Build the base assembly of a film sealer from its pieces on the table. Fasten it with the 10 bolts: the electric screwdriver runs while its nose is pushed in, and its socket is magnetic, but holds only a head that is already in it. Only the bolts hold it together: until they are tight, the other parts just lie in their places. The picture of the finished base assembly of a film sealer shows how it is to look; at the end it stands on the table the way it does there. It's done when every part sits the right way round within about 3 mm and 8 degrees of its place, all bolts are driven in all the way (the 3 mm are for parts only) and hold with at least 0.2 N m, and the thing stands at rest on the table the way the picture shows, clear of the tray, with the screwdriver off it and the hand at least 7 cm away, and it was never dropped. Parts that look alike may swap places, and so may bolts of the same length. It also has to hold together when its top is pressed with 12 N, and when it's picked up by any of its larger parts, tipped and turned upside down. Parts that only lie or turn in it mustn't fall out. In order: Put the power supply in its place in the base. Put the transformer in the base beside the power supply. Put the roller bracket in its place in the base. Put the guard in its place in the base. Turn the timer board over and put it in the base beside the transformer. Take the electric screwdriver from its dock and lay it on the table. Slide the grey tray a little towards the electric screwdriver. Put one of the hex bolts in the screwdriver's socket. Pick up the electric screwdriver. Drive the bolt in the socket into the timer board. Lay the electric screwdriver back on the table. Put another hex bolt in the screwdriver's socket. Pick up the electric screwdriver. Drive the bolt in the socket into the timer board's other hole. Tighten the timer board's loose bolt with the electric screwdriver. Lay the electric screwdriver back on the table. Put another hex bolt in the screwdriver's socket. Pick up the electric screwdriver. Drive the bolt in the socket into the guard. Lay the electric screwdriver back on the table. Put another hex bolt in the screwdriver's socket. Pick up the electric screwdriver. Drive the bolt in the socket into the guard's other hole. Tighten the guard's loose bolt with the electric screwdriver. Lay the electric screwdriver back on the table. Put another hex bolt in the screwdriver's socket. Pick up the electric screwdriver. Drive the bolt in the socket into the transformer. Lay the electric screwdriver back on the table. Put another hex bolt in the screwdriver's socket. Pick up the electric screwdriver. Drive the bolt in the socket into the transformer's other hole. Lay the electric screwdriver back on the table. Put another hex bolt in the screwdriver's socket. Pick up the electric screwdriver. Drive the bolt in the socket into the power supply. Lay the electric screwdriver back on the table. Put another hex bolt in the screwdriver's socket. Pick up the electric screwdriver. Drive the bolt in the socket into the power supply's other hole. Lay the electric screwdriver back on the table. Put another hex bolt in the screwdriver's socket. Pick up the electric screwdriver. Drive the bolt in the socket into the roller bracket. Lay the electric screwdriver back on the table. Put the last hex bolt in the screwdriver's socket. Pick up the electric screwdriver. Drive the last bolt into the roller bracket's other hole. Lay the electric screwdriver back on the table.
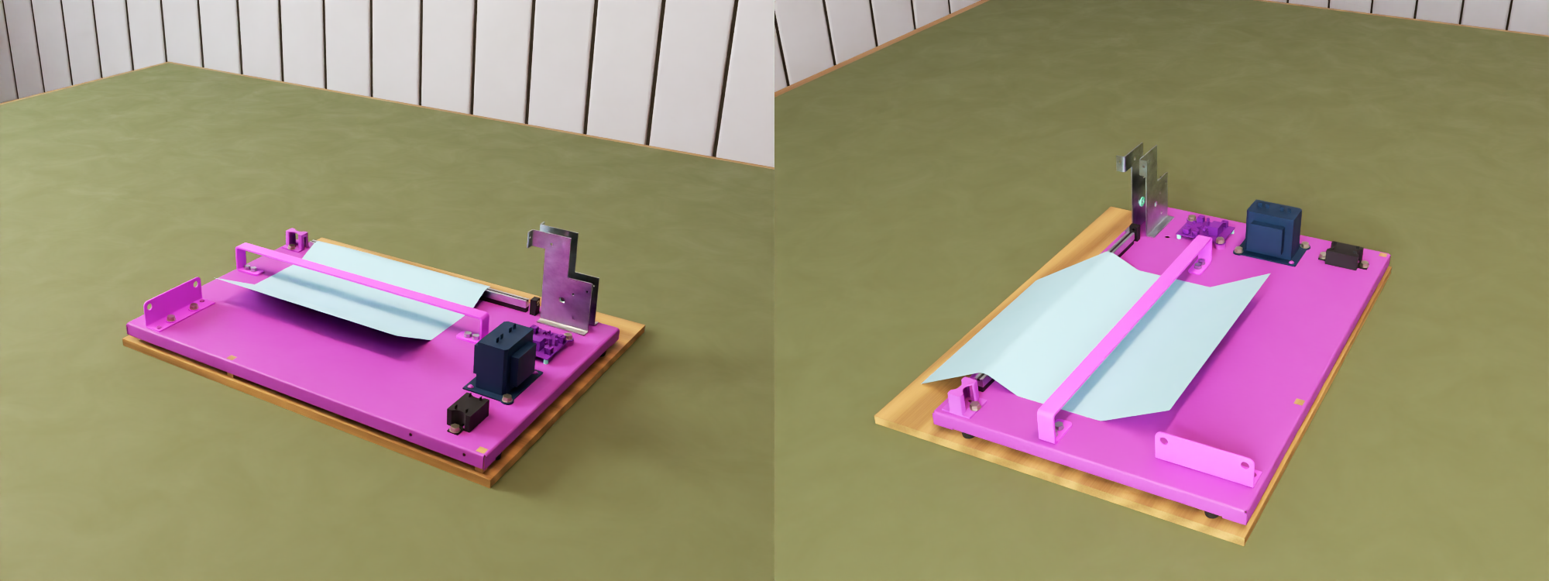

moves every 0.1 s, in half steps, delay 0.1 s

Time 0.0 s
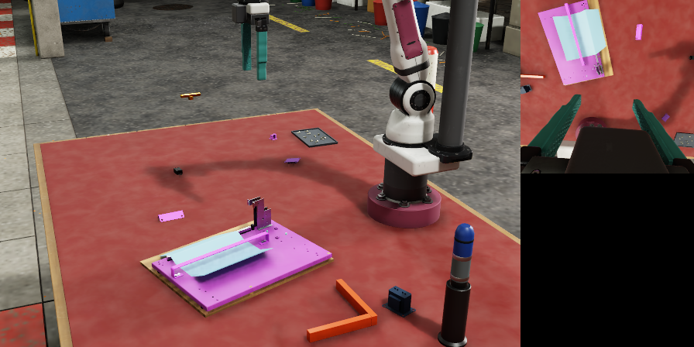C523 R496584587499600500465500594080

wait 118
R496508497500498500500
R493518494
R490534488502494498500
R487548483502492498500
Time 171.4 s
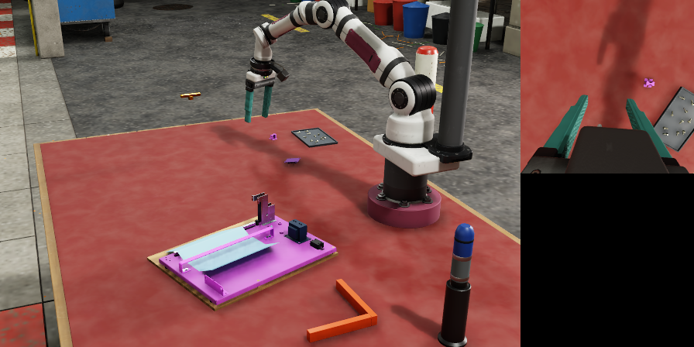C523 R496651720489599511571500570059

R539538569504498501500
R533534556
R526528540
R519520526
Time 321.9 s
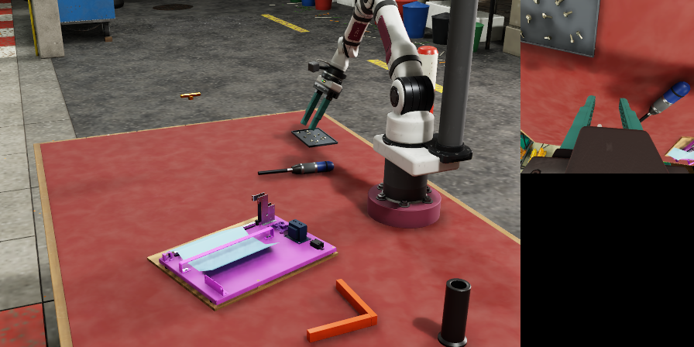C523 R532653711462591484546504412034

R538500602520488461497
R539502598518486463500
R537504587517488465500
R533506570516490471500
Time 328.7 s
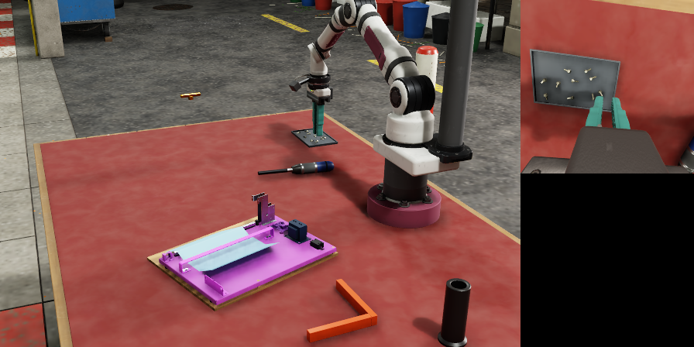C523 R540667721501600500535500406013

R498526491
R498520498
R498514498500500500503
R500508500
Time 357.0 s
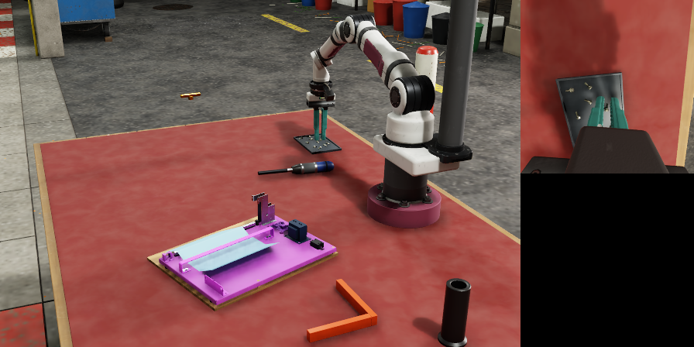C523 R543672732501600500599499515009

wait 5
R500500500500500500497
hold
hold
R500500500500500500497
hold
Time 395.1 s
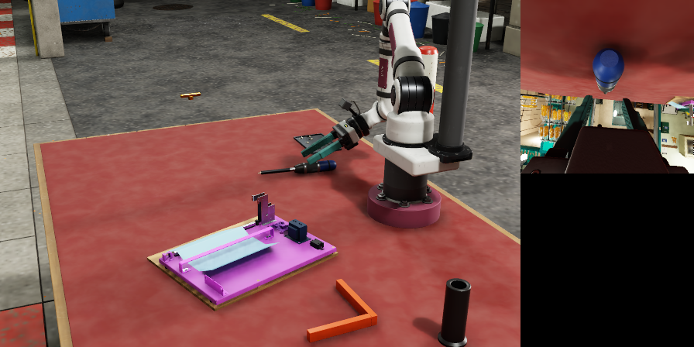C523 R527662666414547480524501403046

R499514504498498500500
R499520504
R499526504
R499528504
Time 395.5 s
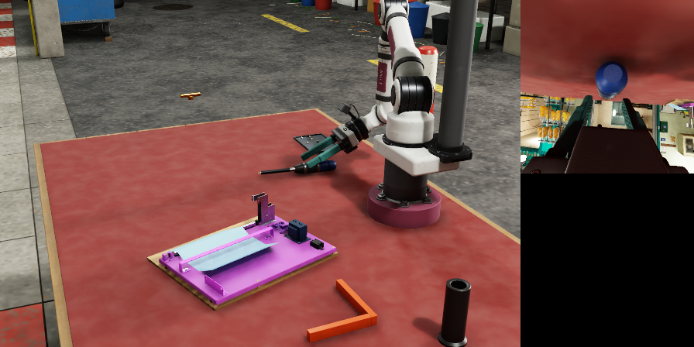C523 R527666667414547478525500403046

R500526502
R500520500502500498496
R500512500
R500506500500500500500
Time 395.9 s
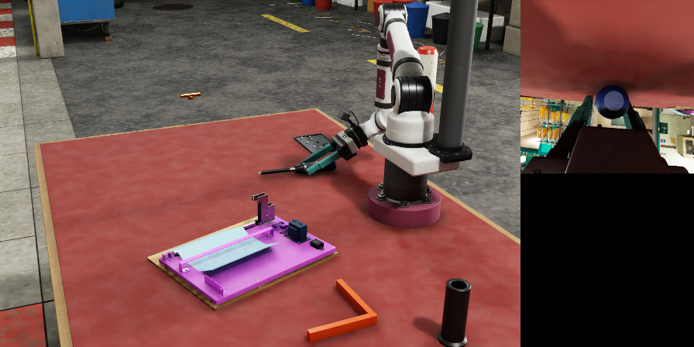C523 R527670667414547479525501403042

hold
hold
R500500500500500500460
R500500500500500500460
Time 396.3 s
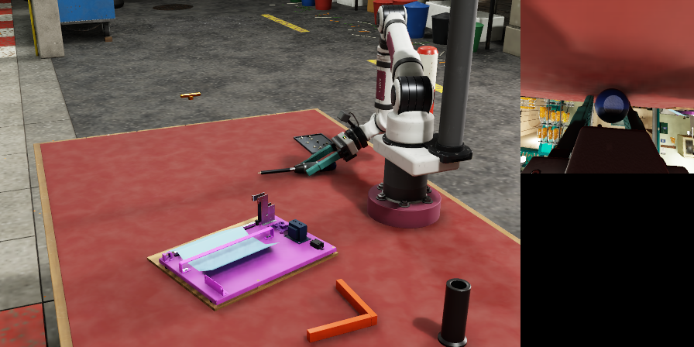C523 R527671667414547478525500403029

R500500500500500500471
hold
hold
hold
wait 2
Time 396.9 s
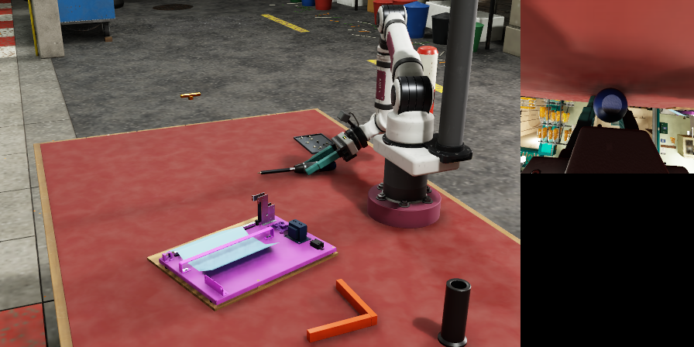C523 R527671667414547478525500403030

hold
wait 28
R500494500
R500488500
R501478496502498500500
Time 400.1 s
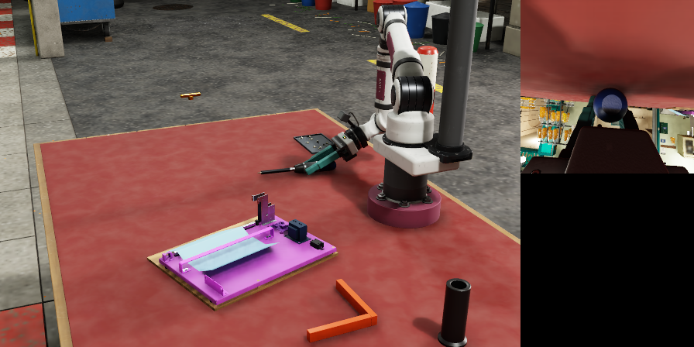C523 R527670667414547479525500403030

R500468490506494501500
R498460481510486502500
R498456471516476503500
R496454458523468507500
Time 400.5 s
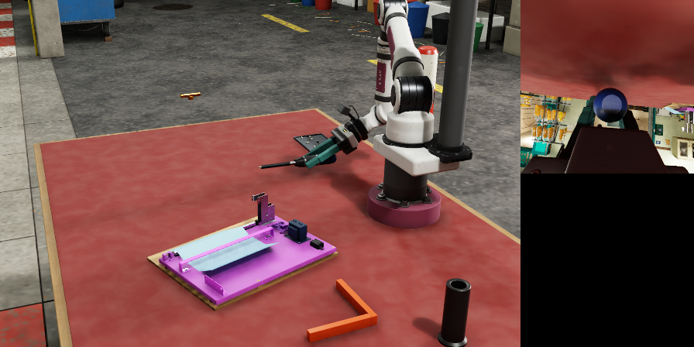C523 R527663664416548475531506405029

R494456448529460508500
R489462443532454511500
R487468444534450511500
R487470446536448514500
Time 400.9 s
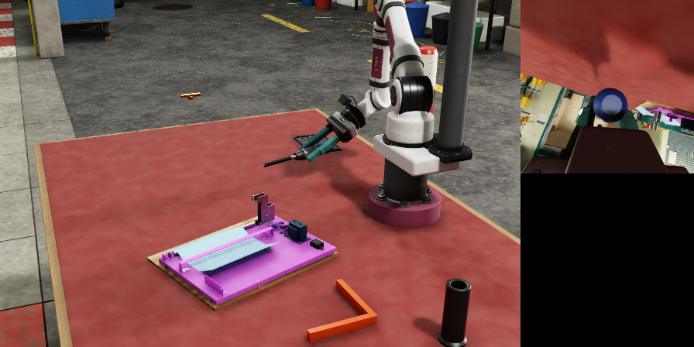C523 R525654651424552460560531426030

R489470447536448516500
R491470445533448517500
R491472447533448519500
R490472449531448519500
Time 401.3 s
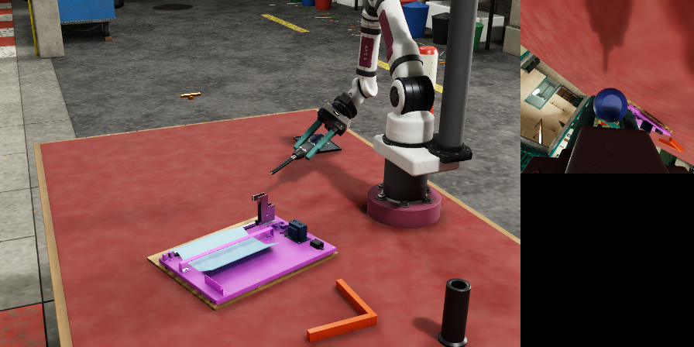C523 R523648641435556448576551459030

R492474451530448521500
R493474454528448522500
R493474456528448522500
R492476458528448522500
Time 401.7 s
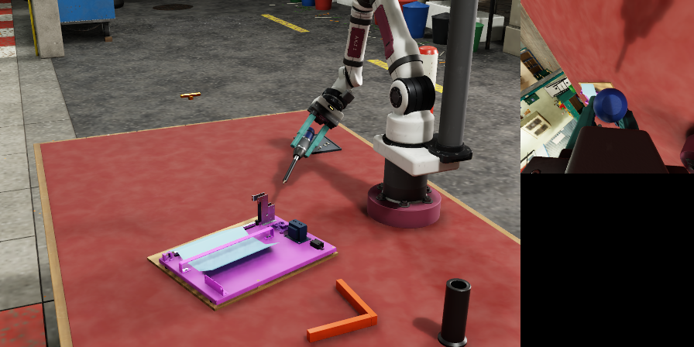C523 R521643631449561439575566503030

R492476458526448524500
R493476456523448525500
R495476454523448525500
R495478456523446527500
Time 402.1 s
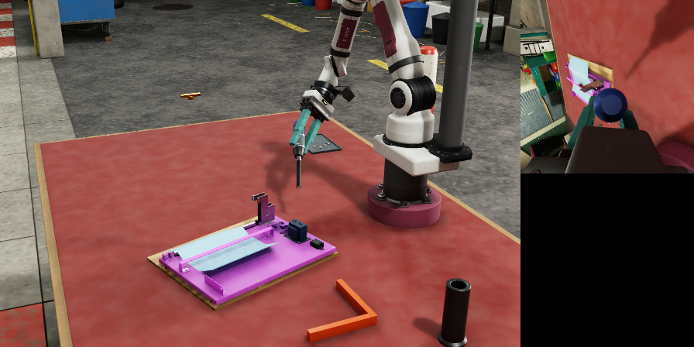C523 R520638622463566435554572542030

R492478458521446527500
R490478461519446526500
R490478461519446528500
R492480460519446528500
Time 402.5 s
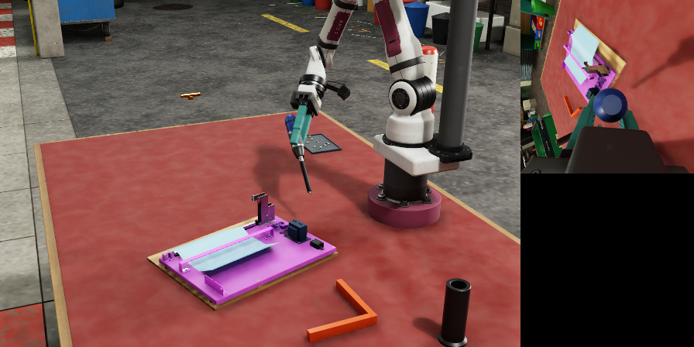C523 R519634613477572434518570570030

R492482458517446528500
R493484456514446530500
R491484455512446529500
R491486455512446529500
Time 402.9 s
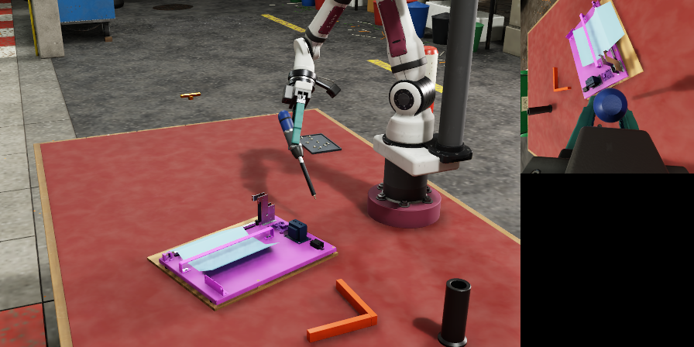C523 R517631603487577437474559577030

R491486455512446529500
R491486453512446529500
R492486451510444529500
R490488449508444528500
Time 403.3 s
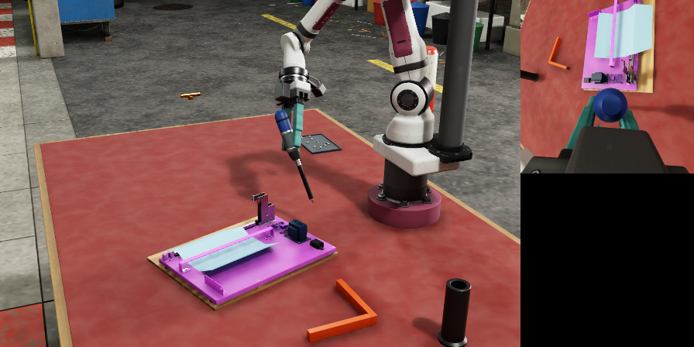C523 R515628594496581442435542563030

R488488449508444530500
R489486447506444530500
R489488445507446528500
R489494445507446528500
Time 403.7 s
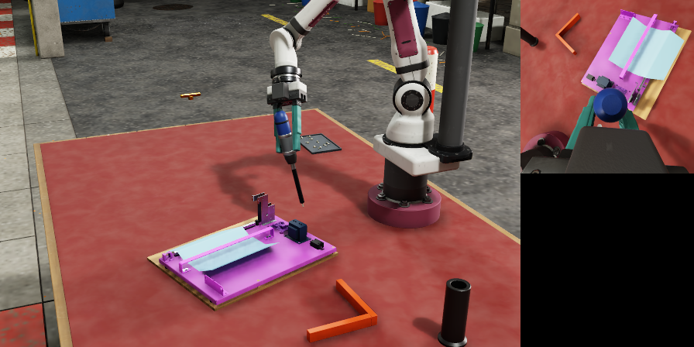C523 R513626582502585448408522532030

R488500449505450527500
R487508454501458523500
R488514461503466517500
R491518474502476511500
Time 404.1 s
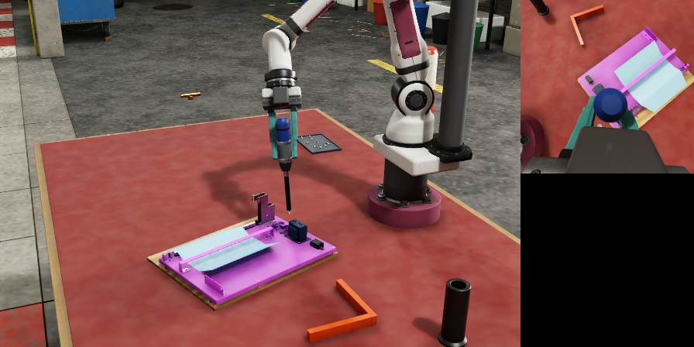C523 R511627572504588453400504499030

R497516485500486508500
R497514493
R498510498
hold
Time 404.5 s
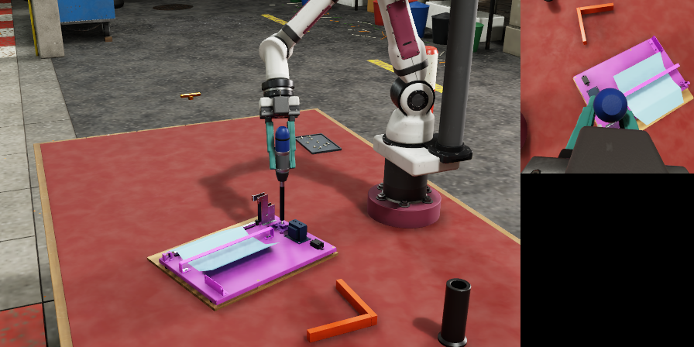C523 R510631569504589454401499490030

hold
hold
hold
hold
hold
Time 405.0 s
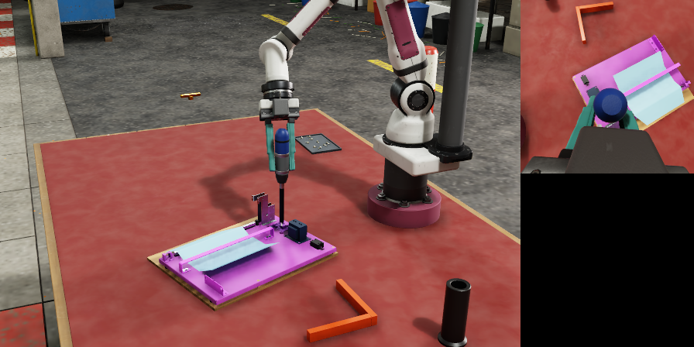C523 R510631569504589454401499490030

hold
hold
hold
hold
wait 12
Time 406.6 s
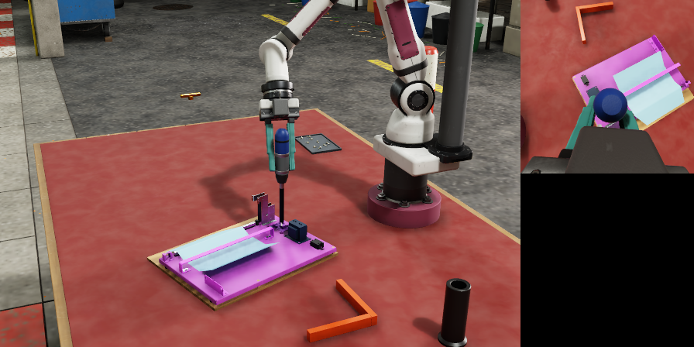C523 R510631569504589454401499490030

hold
hold
hold
hold
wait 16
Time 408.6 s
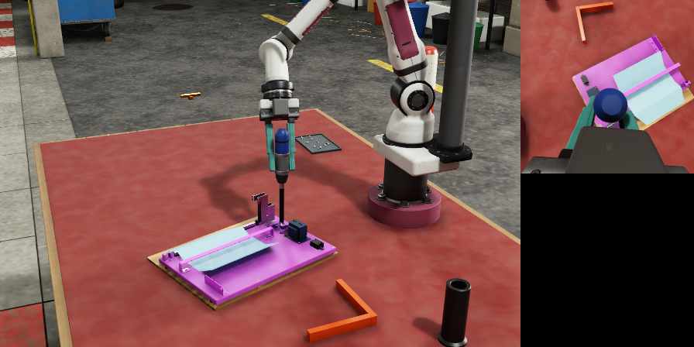C523 R510631569504589454401499490030

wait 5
R500500500
R500504500
R498508498
R500510498
R500510500
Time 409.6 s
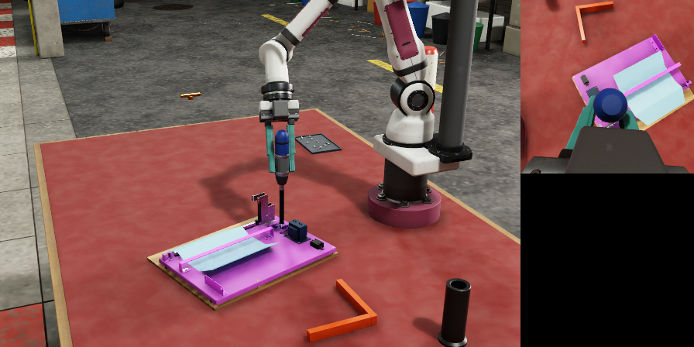C523 R510632569504589454401499490030

R500508502
R500506502
hold
hold
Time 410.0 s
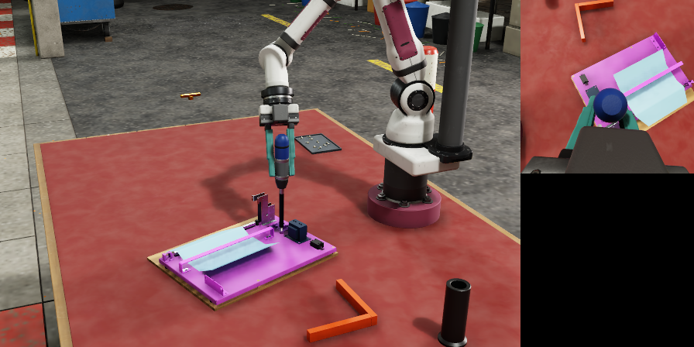C523 R510634569504589454401499490030

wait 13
R500500500
hold
R500502500
R500502502
hold
hold
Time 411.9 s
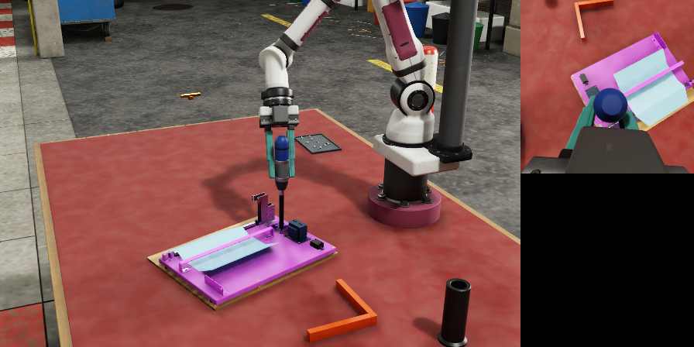C523 R510635569504589454401499490030

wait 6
R500500500
hold
hold
hold
hold
R502500500
R504500499
R502500498
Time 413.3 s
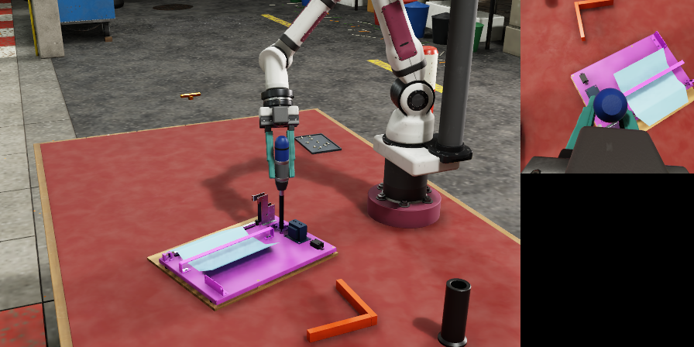C523 R510635569503589454401499490030

hold
R500500500
R500502500
hold
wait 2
